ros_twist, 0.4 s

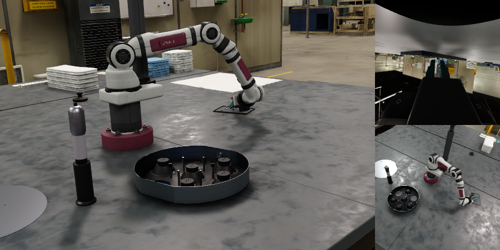R -18 538 24, -82 44 -38, -47 -88 -1, 12. Camera 1169 -741 435, -73 63 -27, 66 75 -5

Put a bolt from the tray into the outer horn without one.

twist: {linear: {x: -0.002, y: 0.009, z: -0.002}, angular: {x: -0.02, y: 0.01, z: 0.37}}
gripper: {position: 0.011}
